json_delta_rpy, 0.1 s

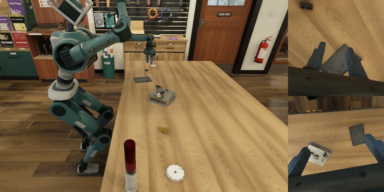R 350 36 388, 0 -1 -100, 0 100 -1, 110. L 591 253 125, 1 0 -100, 52 -85 0, 42. Base. Camera 286 -1161 605, 16 85 -50, 98 -17 1

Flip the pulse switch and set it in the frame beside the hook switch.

{"base": {"forward": 1.7, "left": 12.9, "turn_left": 0.7}}
